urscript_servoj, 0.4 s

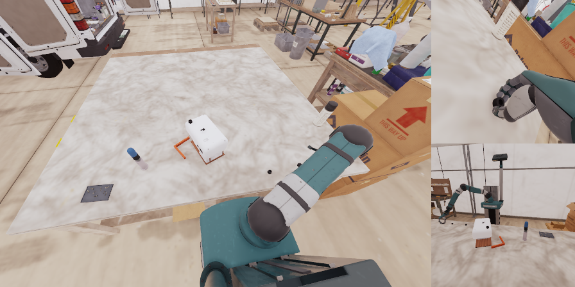R joints 63 64 82 -3 0, 378 -583 18, 0 0 -100, 46 -89 0, 19, tips 15 30 124, 24 64 125, 6 64 125. Torso joints 663. Base. Camera 13 160 846, 59 -10 -80, -17 -99 0
servoj([1.0939, 1.1209, 1.4291, -0.0539, 0.0046])
rq_move(205)
set_thumb([0.015, 0.030, 0.124])
set_index([0.024, 0.064, 0.125])
set_middle([0.006, 0.064, 0.125])
set_torso([0.663])
set_base([0.000, 0.000, 0.0000])

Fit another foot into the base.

servoj([1.0232, 1.0128, 1.5411, -0.0600, 0.0039])
rq_move(244)
set_thumb([0.016, 0.035, 0.123])
set_index([0.024, 0.062, 0.124])
set_middle([0.006, 0.061, 0.124])
set_base([0.000, 0.000, -0.0002])
